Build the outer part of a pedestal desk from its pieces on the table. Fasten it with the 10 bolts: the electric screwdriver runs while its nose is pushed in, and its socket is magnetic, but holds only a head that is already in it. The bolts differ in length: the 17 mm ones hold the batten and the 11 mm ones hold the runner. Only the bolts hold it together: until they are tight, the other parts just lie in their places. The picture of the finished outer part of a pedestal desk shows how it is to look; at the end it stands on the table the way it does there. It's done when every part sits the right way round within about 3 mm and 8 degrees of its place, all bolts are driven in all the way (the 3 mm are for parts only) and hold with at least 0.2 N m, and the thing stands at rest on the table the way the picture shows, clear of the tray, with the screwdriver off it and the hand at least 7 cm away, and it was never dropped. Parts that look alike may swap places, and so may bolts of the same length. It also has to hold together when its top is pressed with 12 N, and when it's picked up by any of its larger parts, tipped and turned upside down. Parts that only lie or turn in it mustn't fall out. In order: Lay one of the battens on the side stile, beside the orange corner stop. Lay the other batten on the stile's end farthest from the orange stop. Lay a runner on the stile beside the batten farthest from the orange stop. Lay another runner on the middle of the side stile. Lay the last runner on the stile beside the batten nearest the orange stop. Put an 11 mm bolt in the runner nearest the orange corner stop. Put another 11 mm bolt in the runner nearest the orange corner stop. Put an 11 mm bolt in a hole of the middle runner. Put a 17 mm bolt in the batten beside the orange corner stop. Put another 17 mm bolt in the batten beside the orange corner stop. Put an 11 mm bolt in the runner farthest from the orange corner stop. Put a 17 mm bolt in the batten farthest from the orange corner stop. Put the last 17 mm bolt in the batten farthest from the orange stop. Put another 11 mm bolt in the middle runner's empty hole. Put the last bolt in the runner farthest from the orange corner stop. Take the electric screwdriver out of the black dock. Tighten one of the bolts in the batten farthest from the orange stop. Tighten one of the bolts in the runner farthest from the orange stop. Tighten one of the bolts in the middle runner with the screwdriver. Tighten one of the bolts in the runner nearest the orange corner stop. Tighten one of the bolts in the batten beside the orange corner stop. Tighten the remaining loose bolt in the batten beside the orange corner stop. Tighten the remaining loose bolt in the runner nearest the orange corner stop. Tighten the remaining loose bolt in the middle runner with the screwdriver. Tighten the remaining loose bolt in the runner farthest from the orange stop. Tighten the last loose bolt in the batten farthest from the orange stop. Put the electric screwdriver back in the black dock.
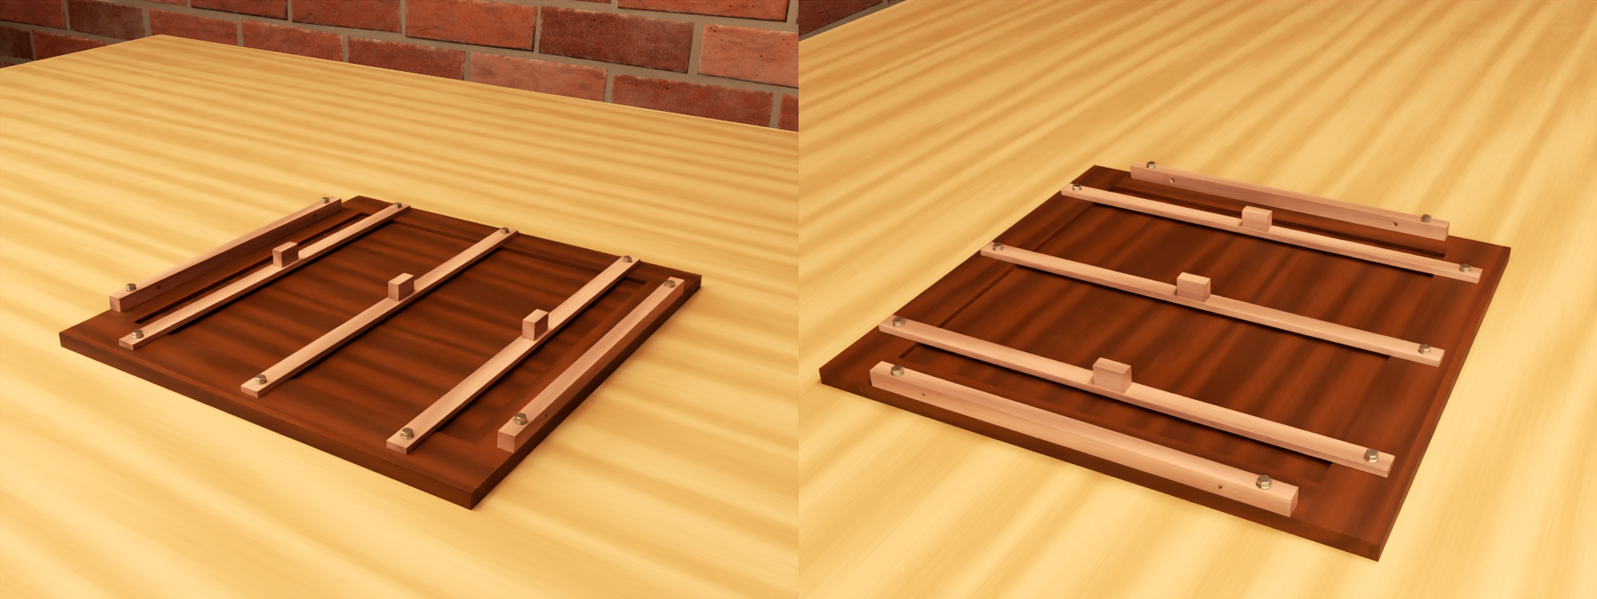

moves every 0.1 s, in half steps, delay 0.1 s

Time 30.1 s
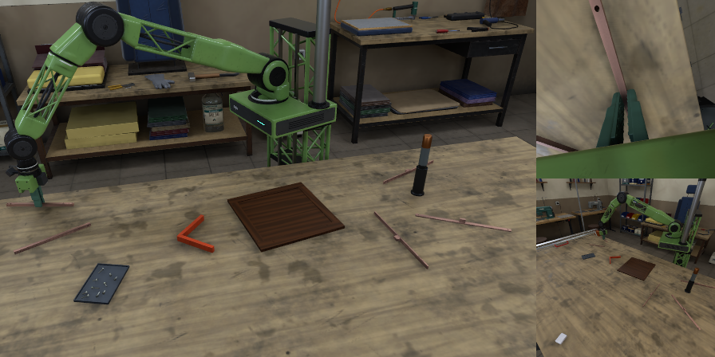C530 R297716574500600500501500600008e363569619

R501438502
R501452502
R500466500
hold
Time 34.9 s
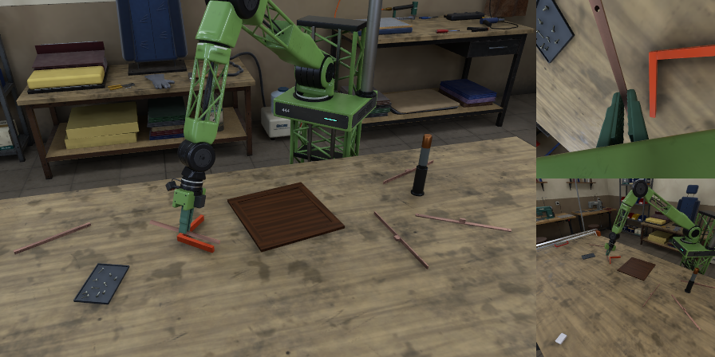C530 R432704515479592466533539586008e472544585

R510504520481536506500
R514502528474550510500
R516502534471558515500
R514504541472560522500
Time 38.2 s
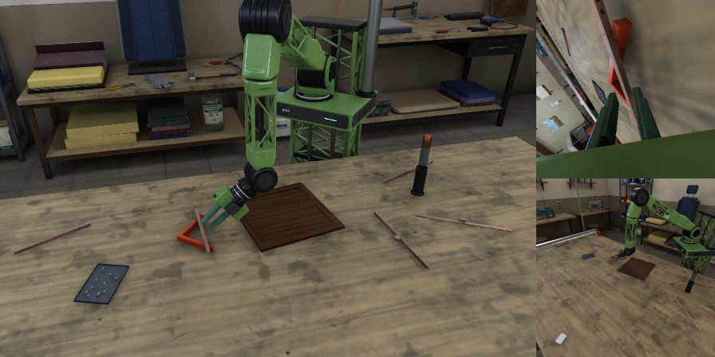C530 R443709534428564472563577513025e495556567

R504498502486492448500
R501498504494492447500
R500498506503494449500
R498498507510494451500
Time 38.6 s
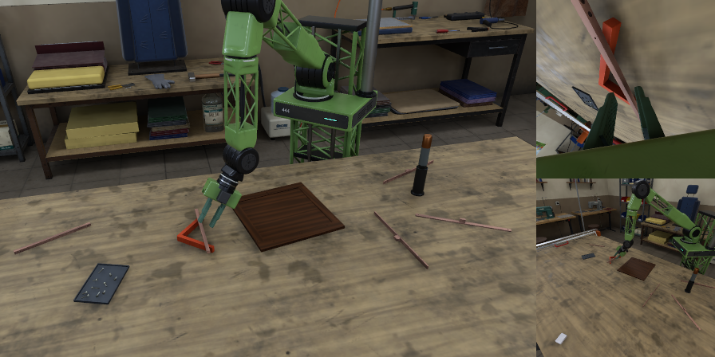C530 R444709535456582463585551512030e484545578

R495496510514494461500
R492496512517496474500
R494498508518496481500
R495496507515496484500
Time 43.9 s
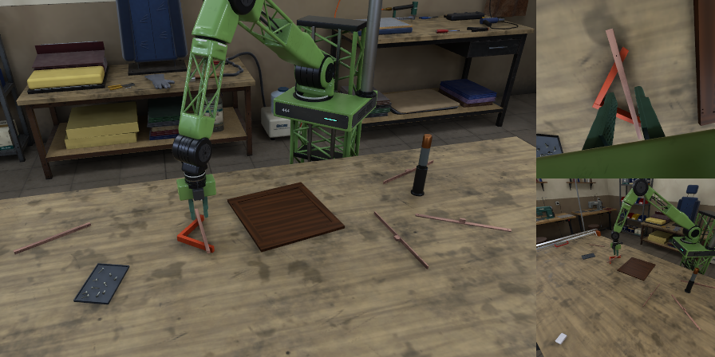C530 R441707540500600501596499529033e470542588

R509526471
R509530474
R507528481
R502522490
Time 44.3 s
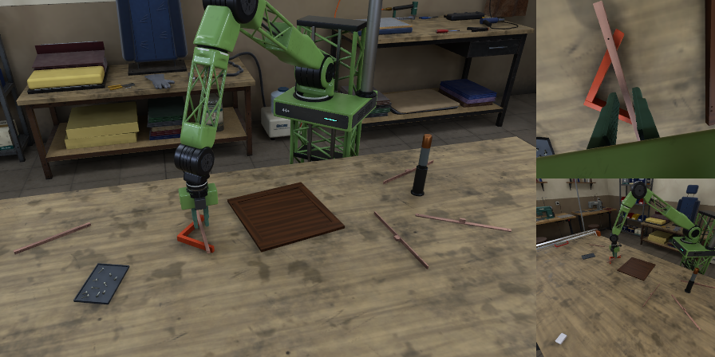C530 R443712535500600501596499528023e471547584

R502516496
R500510500
hold
hold
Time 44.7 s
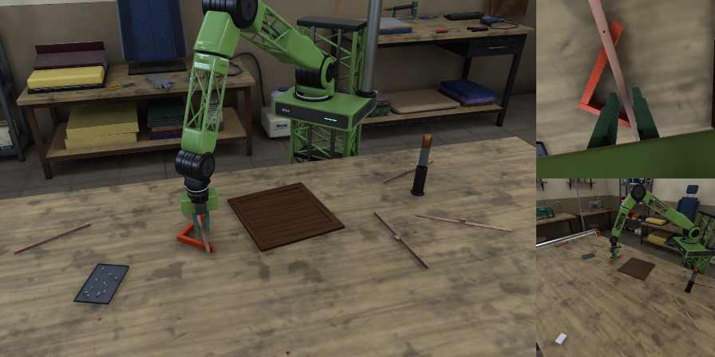C530 R443715534500600501596499528023e470550582

R500500500500500500477
hold
hold
hold
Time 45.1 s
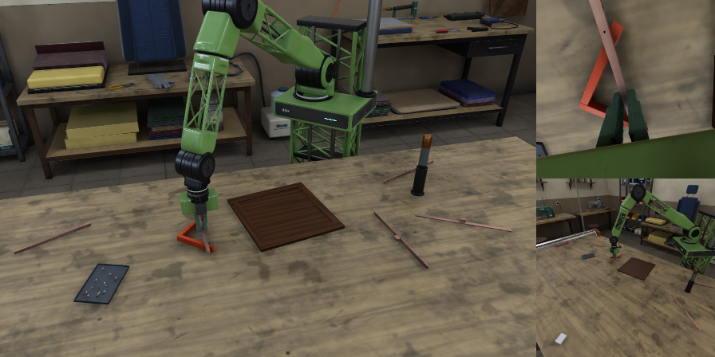C530 R443715534500600501596499528009e470550582

hold
hold
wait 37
R500494500
R500486500
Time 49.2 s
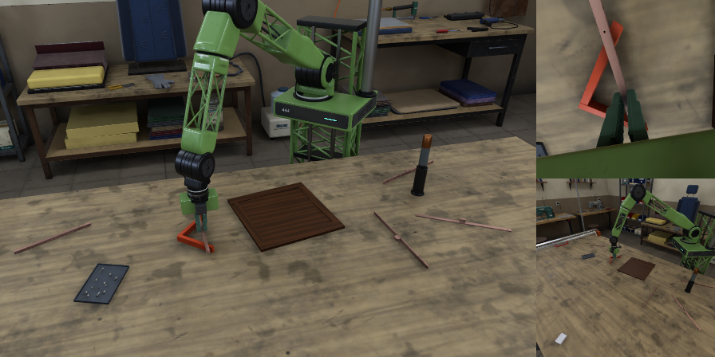C530 R443715534500600501596499528008e470550582

R500472500500500503500
R498458501498500504500
R497454500498500510500
R494464500498500515500
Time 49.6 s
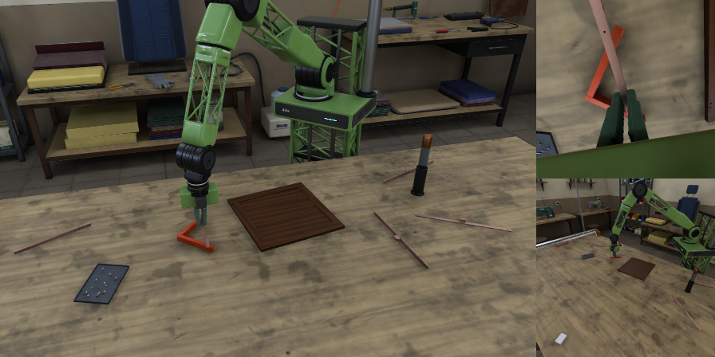C530 R443708534498600500596502528008e472545584

R496480498497500521500
R497492500494500521500
R497500497493500519500
R496502498495500518500
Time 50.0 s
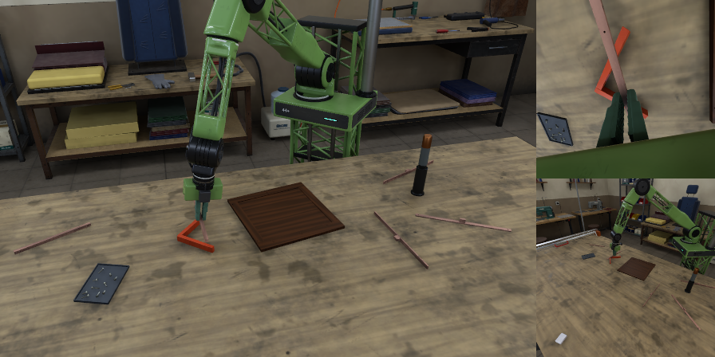C530 R442705534484599497595516527008e477540585

R497500497495500515500
R499500498496500514500
R499500498496500514500
R497502497495500515500
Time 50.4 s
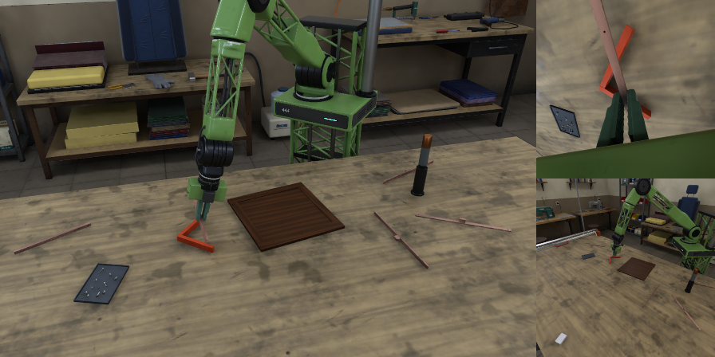C530 R441705534473596494592527527008e480540584

R497500500496500517500
R496500501496500517500
R496500498496500520500
R496500498494500524500
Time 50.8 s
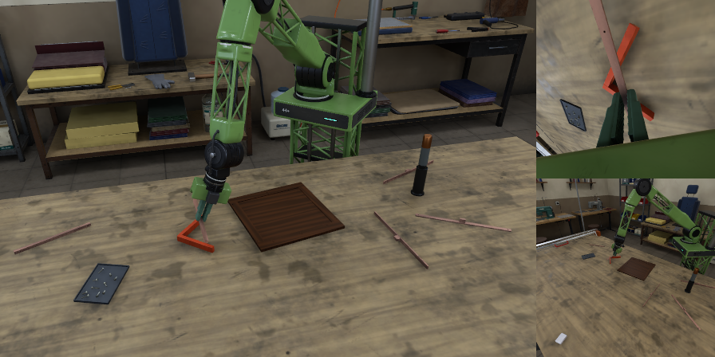C530 R440705534462592491588539526008e483540582

R496500498494500527500
R493500498492500531500
R493500498487500540500
R495500497484500549500
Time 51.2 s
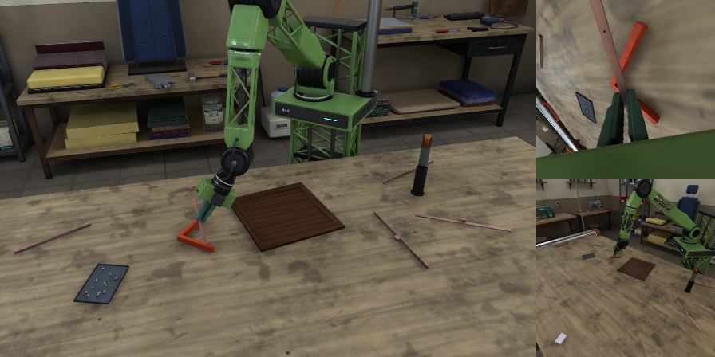C530 R439705534444582486578558524008e488543578

R496502495483498547500
R497508497485498540500
R499516498491498526500
R498526501496500514500
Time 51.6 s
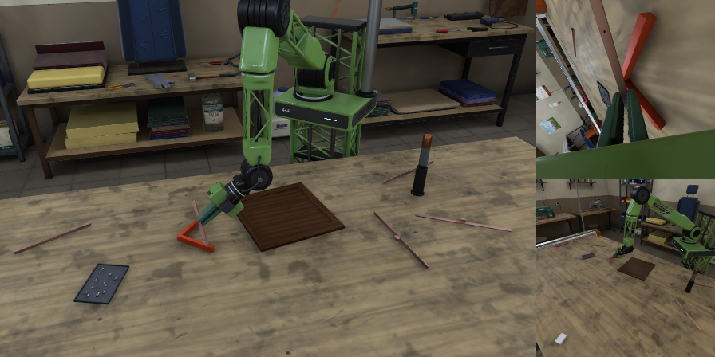C530 R438706533423559477557580517008e494553569

R497528503
R498528501
R500518500
R500512500
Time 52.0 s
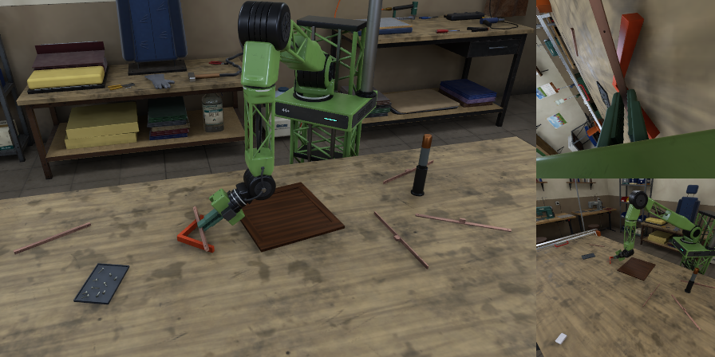C530 R438711533421556477554583516008e494561564

R500506500
R500502500500500500516
hold
hold
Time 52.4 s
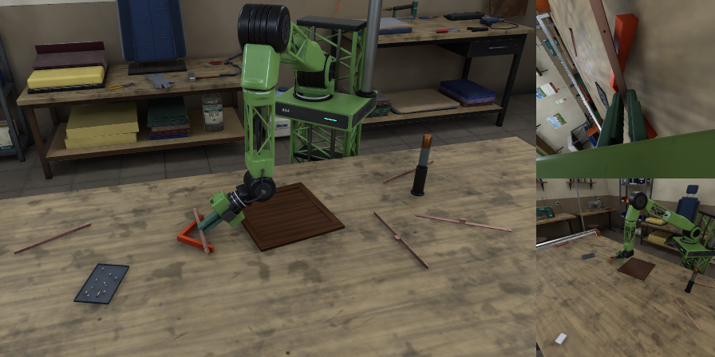C530 R438712533421556477554583516014e494563564

hold
hold
hold
hold
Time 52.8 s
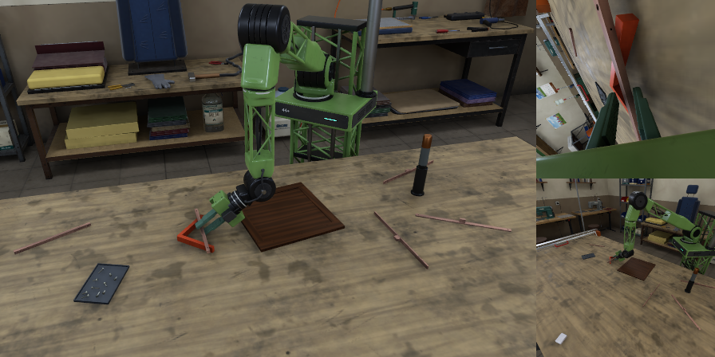C530 R438712533421556477554583516025e494563564

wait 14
R501500502
R508496503
R514490507503500500500
R519484513508504501500
R517482517517508498500
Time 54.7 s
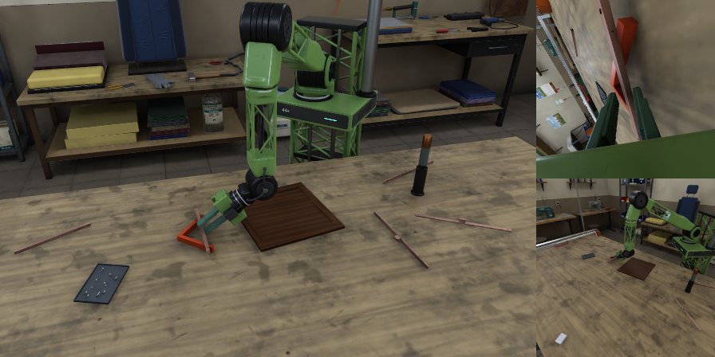C530 R440711534420557478554582517025e495561564

R509486522527514495500
R498490528535520491504
R494496527535520482500
R493498525534518475500
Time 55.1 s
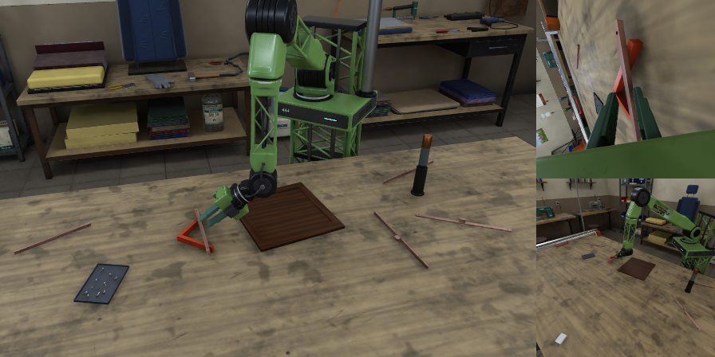C530 R442708539422563499560575527029e499557565

R491498524529518469500
R494500521522516465500
R497500518515512460500
R496500517510510457500
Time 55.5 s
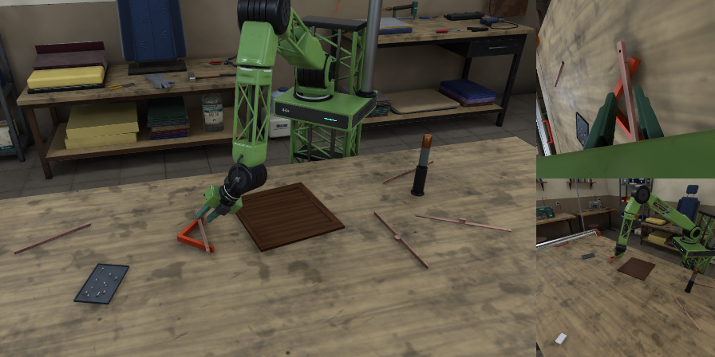C530 R440708544440577520579553532029e494552570

R499500514506508455500
R498500513499504456500
R498498510493502458500
R497498508488502462500
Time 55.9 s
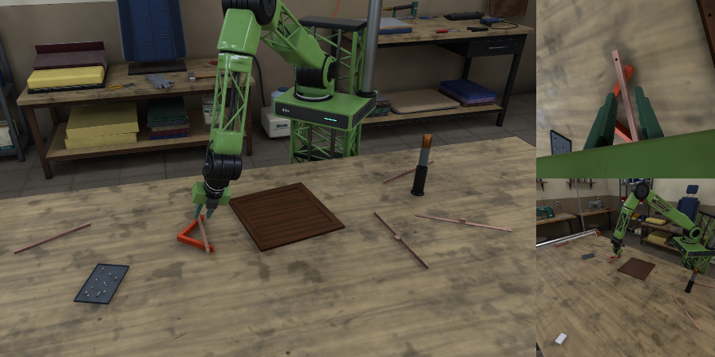C530 R440708546468592524592525529029e484547577

R497496508485500465500
R497496508481498466504
R495494507478498472500
R491496505477498477496
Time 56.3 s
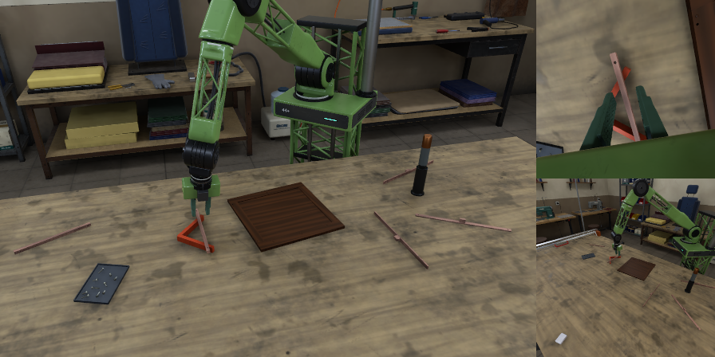C530 R440707548491599513596505528032e474542585

R491496505482498486500
R494496505488498492500
hold
hold
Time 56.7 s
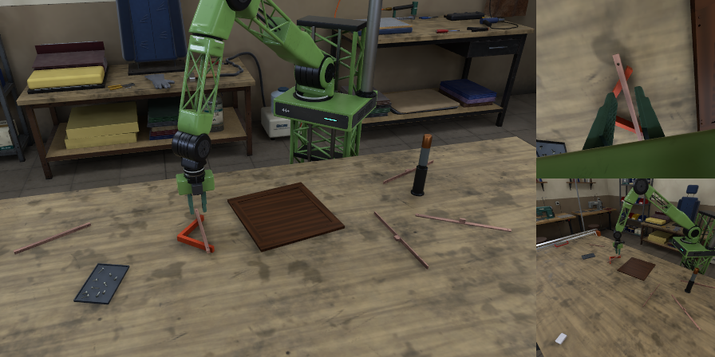C530 R439706549500600501596500529029e467540591

hold
hold
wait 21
R499502498500500500503
R500506494500500500503
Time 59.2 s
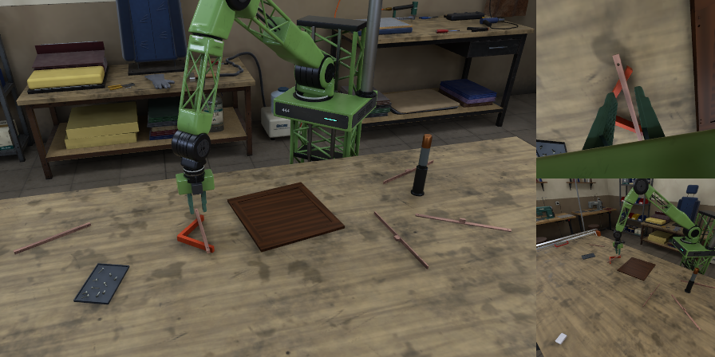C530 R439707549500600501596500529029e467539592

R502514490500500500493
R504524486
R504530486500500500493
R505530490
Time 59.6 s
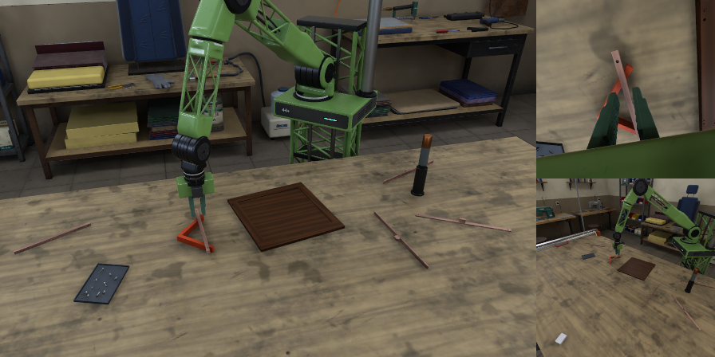C530 R439709547500600501596500529024e467542590

R503524495
R500516497
R499510498
R500506500
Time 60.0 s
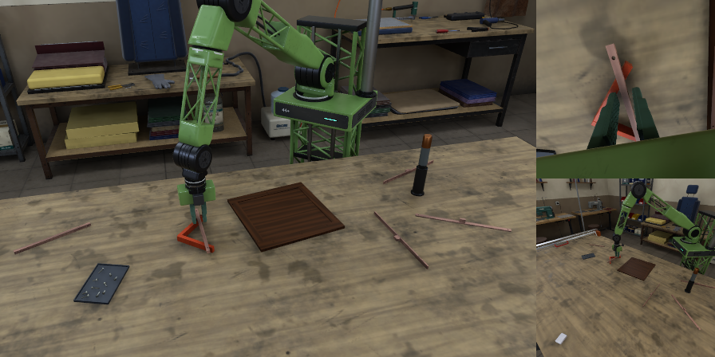C530 R439715545500600501596500529023e466546587

hold
R500500500500500500478
hold
hold
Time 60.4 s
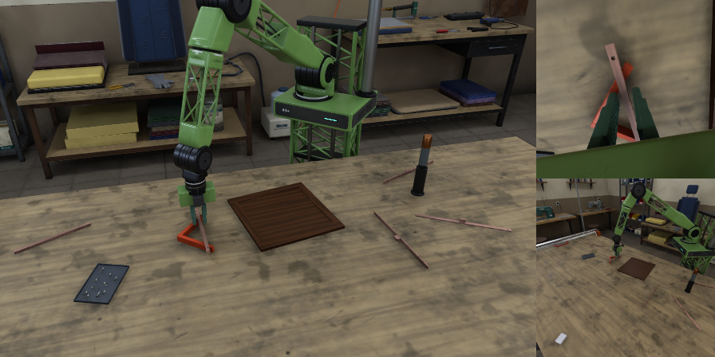C530 R439715545500600501596500529021e466547587

hold
hold
hold
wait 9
R500496500
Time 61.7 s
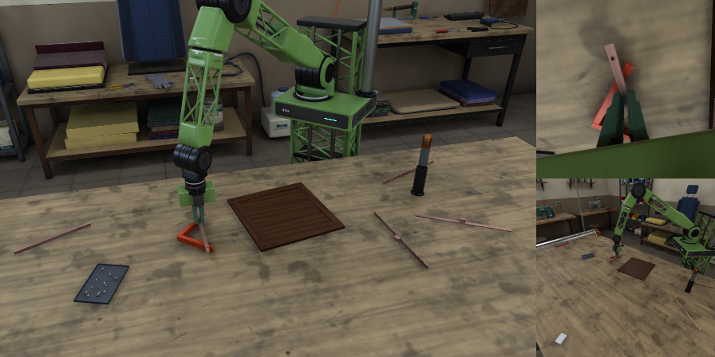C530 R439715545500600501596500529008e466547587

R500486500
R501472502500504500500
R503456500500506500500
R510452496500516500500
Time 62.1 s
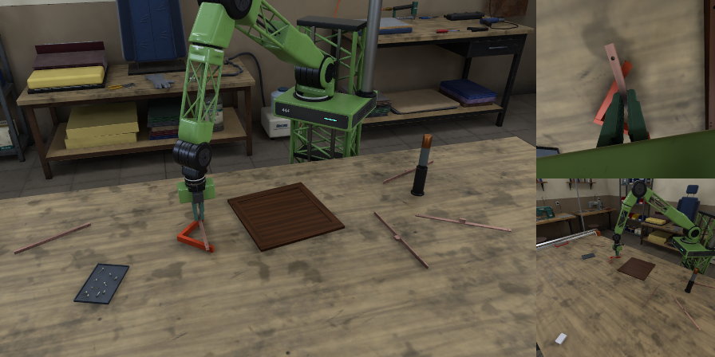C530 R440711545500600501596500527008e466545588

R520458496500530500500
R530472492500546500500
R537482491500560500500
R543490491502566499500
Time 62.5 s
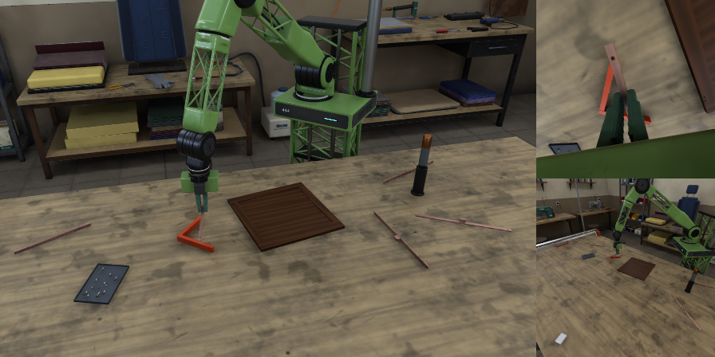C530 R444703544500600501600500501008e471538590

R545494490502568499500
R545492490499568498500
R543492489499568498500
R545492490500570500500
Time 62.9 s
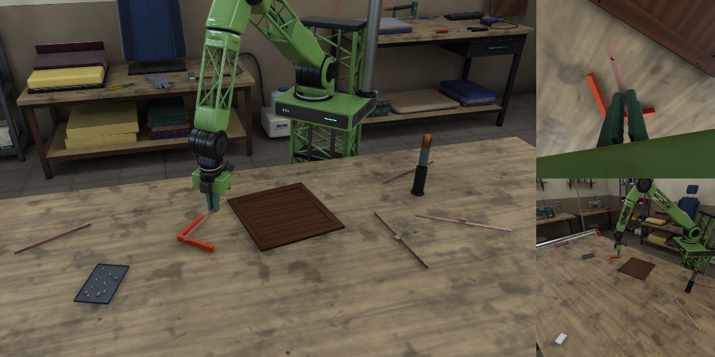C530 R454702542501600501588500452008e478535589

R545494490500570500500
R546492489500568500500
R545492487500568500500
R546492489500570500500
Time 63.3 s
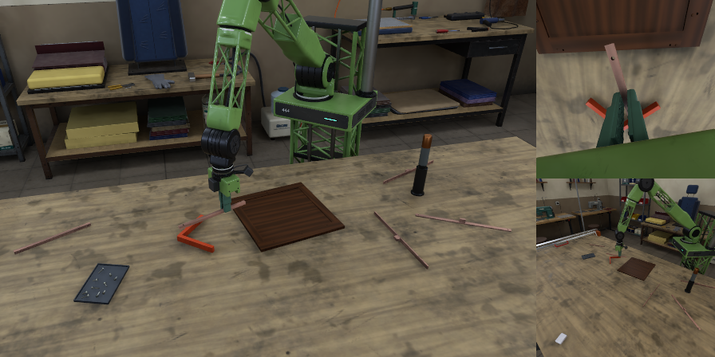C530 R463700540501600501553500415008e485533587

R545492490500570500500
R543492491500568500500
R543492489500568500500
R543492489500570500500
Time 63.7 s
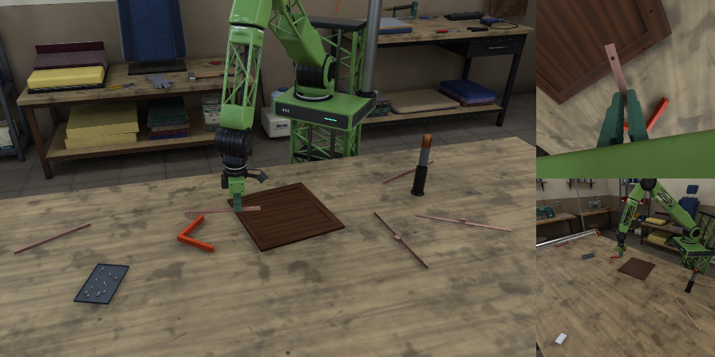C530 R473698538501600500504500400008e492531585

R545492490499570498500
R545492490499568498500
R543492489500568500500
R543492489500570500500
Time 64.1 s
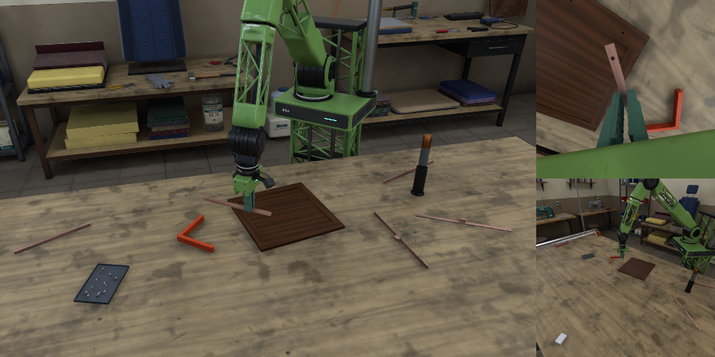C530 R482696535501600500455500411008e498530584

R545494490500570500500
R542496490500566500500
R537504491502558499500
R527512495502544499500
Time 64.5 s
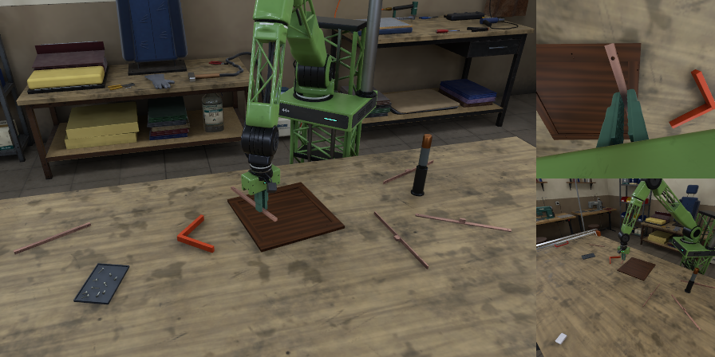C530 R492695533500600500418500443008e505528583

R517520495500528500500
R509524498500514500500
R503520500500506500500
R500512500
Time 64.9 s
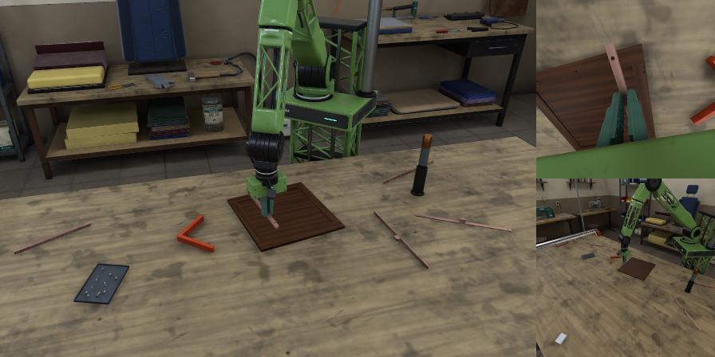C530 R495700532500600500409501460008e508531580

hold
hold
hold
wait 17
R498504504
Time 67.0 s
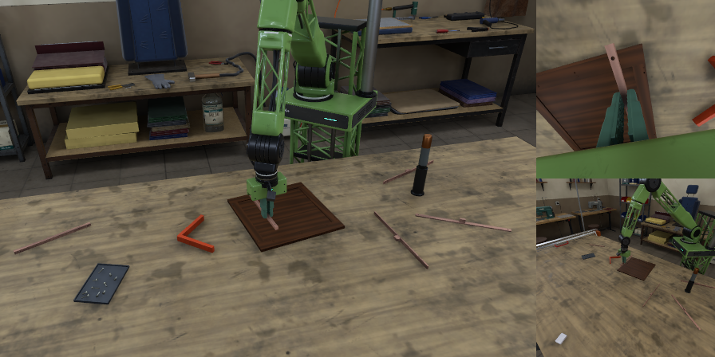C530 R495701532500600500408500460008e508532579

R495510510
R489518518
R484526524
R481530527
